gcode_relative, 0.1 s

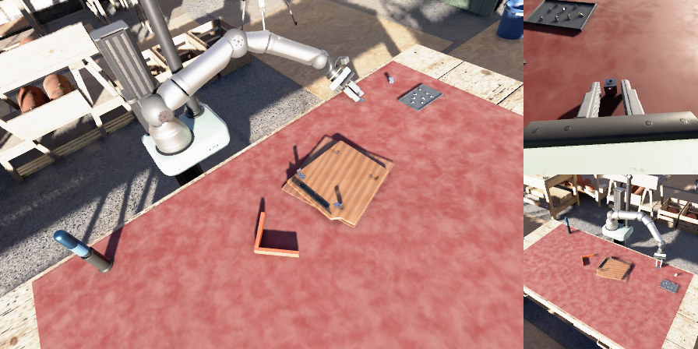R 348 728 17, 78 26 -57, 32 -95 0, 30. Base. Camera 1002 -105 808, -57 27 -77, 58 80 -15

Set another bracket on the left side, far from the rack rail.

G91 G1 X0.1 Y0.0 Z2.0
